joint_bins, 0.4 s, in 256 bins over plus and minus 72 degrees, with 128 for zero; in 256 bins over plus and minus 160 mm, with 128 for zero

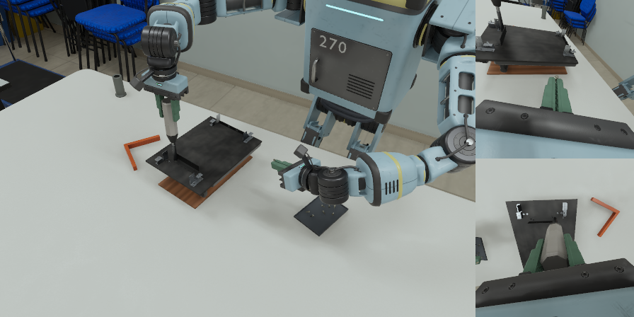R joints 102 32 -84 64 -94 93 18, 602 -268 269, 0 0 -100, 23 -97 0, 34. L joints 68 29 -74 75 -49 59 -89, 463 12 152, -23 -90 -38, -97 25 0, 2. Torso joints 491. Base. Camera 1107 371 826, -59 -46 -67, -63 77 3

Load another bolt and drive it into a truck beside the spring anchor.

132 127 129 127 129 132 128 2 128 128 128 128 128 128 128 0 128 128 128 128
